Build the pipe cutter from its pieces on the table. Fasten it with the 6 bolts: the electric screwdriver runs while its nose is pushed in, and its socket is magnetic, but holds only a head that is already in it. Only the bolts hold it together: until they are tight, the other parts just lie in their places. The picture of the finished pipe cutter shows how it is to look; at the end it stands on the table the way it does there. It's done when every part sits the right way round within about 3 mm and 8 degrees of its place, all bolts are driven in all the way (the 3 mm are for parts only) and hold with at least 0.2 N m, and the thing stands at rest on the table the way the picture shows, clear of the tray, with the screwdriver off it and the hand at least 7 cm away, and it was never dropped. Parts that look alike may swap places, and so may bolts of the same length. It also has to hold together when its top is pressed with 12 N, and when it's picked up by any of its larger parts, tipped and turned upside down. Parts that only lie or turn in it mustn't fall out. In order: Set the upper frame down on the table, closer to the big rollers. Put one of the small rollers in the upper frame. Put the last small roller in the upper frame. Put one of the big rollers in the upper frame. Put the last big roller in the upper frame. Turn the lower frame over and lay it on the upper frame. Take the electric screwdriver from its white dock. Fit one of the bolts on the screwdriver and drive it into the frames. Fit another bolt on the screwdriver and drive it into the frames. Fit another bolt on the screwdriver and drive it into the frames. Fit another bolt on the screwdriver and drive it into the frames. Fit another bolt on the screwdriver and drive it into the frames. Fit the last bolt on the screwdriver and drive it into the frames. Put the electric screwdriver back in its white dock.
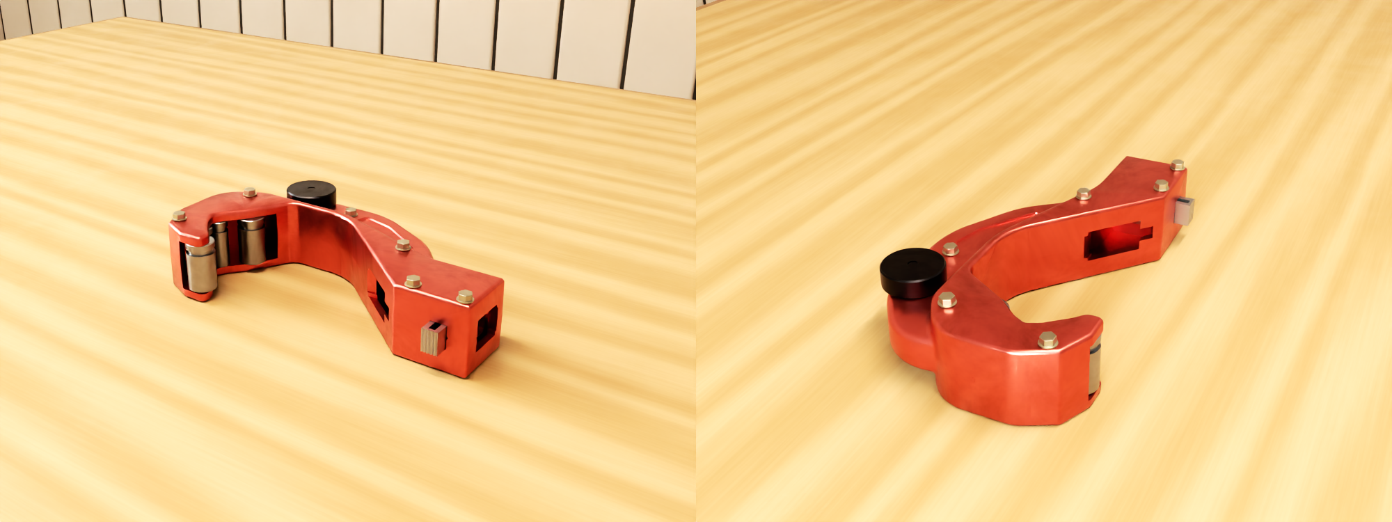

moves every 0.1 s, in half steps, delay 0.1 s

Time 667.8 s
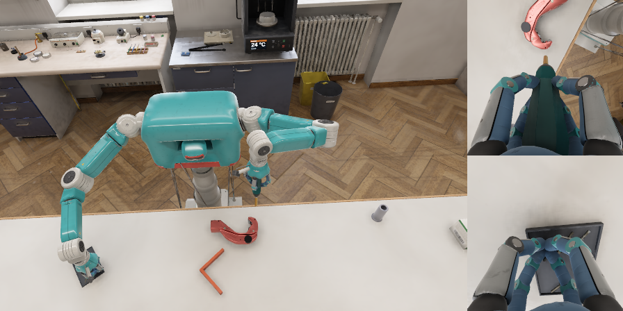C549 R345790348500600500402500518002t500492621i507500620m500508621r493500621e328726418 L516713402499600499406499534025t500520622i519500623m500481623r480500623e579679433

Li471497482m503529482r526496485
Li471497482m503529482r526496485
R497498503 Li471497482m503529482r526496485
R492498506 Li471497482m503529482r526496485
R486498509 Li471497482m503529482r526496485
R483498509 Li471497482m503529482r526496485
R482498511 Li471497482m503529482r526496485
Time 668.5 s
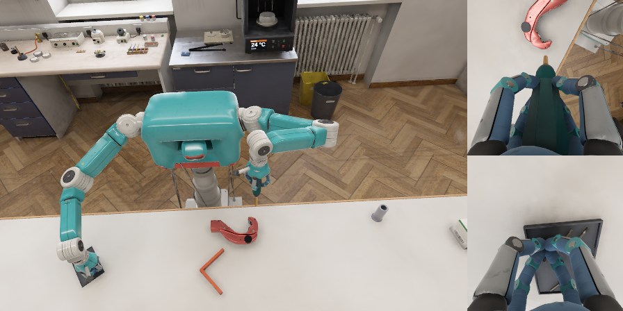C549 R344790349500600500402500518002t500492621i507500620m500508621r493500621e327726419 L516713402499600499406499534025t500520622i519500623m500481623r480500623e579679433

R482498511 Li471497482m503529482r526496485
R486494509 Li471497482m503529482r526496485
R489486506 Li471497482m503529482r526496485
R492476506t500501500i499500500m500498499r501500500 Li471497482m503529482r526496485
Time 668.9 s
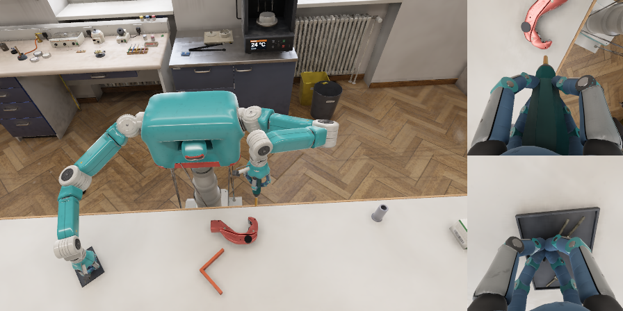C549 R340790351500600500402500518002t500492621i507500620m500508621r493500621e325726421 L516713402499600499406499534025t500520622i519500623m500481623r480500623e579679433

R495468509t500498501i502500501m500501501r498500501 Li471497482m503529482r526496485
R492464512t500488501i513500502m500513502r487500502 Li471497482m503529482r526497485
R489462515t500485501i515500502m500515502r485500502 Li471497482m503529482r526497485
R492464515t500490501i511500502m500511501r489500502 Li471497482m503529482r526497485
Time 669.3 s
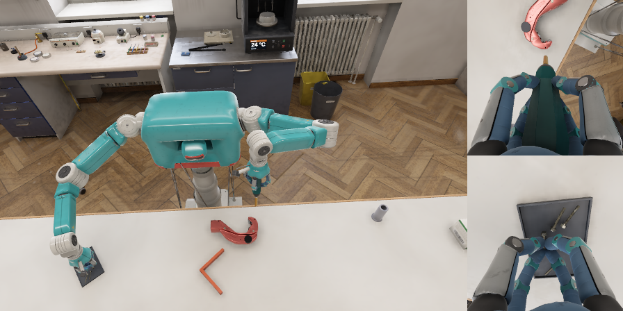C549 R339785353500600500402500518008t500489622i510500621m500510622r490500622e322723423 L516713402499600499406499534025t500520622i519500623m500481623r480500623e579679433

R494470513t500487501i514500501m500514501r486500501 Li471497482m503529482r526497485
R495480509t500486500i515500500m500515500r485500500 Li471497482m503529482r526497485
R499490504t500488500i513500500 Li471497482m503529482r526497485
Li471497482m503529482r526497485
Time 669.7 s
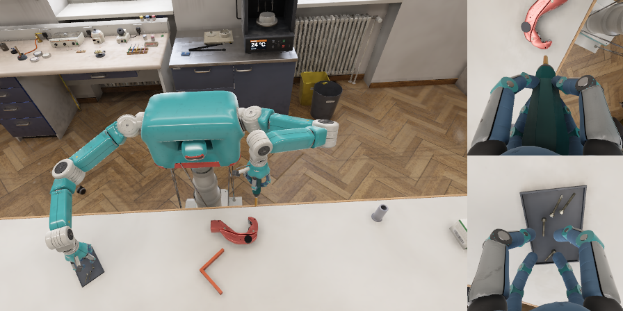C549 R337779355500600500402500518041t500472623i526500623m500527623r473500623e319720425 L516713402499600499406499534025t500520622i519500623m500481623r480500623e579679433

Li471497482m503529482r526497485
Li471497482m503529482r526497485
Li471497482m503529482r526497485
Li471497482m503529482r526497485
Li471497482m503529482r526497485
Li471497482m503529482r526497485
Li471497482m503529482r526497485
Li471497482m503529482r526497485
Li471497482m503529482r526497485
Li471497482m503528482r526497485
Li471497482m503528482r526497485
Li471497482m503529482r526497485
Li471497482m503529482r526497485
Li471497482m503529482r526497485
Li471497482m503528482r526497485
Rt500503500i498500500m500498500r502500500 Li471497482m503528482r526497485
R500504503499502501500t500505500i495500500m500495500r505500500 Li471497482m503528482r526497485
R502514504499504501500t500507500i493500500m500493500r507500500 Li471497482m503528482r526497485
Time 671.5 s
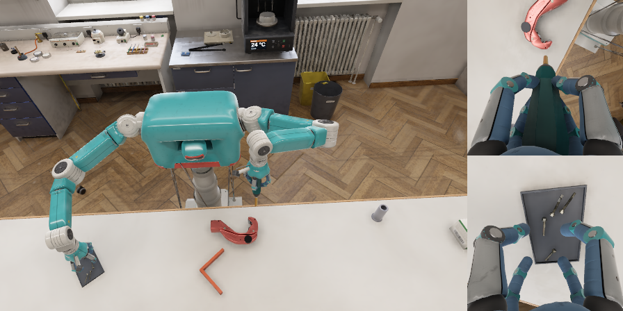C549 R337779355500600500402500518055t500466623i534500623m500534623r466500623e319720425 L516713402499600499406499534025t500520622i519500623m500481623r480500623e579679433

R502522504499504499500t500512500i488500500m500488500r512500500 Li471497482m503528482r526497485
R500526503499504499500t500512500i488500500m500488500r512500500 Li471497482m503528482r526497485
R500528503t500508500i489500500m500489500r511500500 Li471497482m503528482r526497485
R500526503500502500500t500507497i489500496m500489496r511500496 Li471497482m503528482r527497485
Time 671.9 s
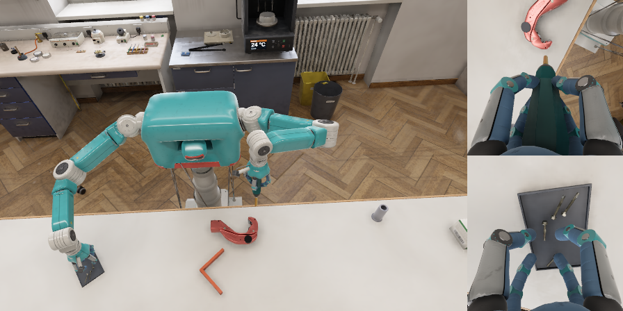C549 R337784355500600499402500521033t500478623i524500623m500524623r476500623e319722425 L516713402499600499406499534025t500520622i519500623m500481623r480500623e579679433

R499520501t500518491i474500486m500474486r525500486 Li471497482m503528482r527497485
R499516501t500527482i464500473m500465473r535500473 Li471497482m503528482r526497485
R500512503t500524484i470500475m500470475r530500476 Li471497482m503528482r527497485
R500506503t500515490i479500484m500478484r520500485 Li471497482m503528482r527497485
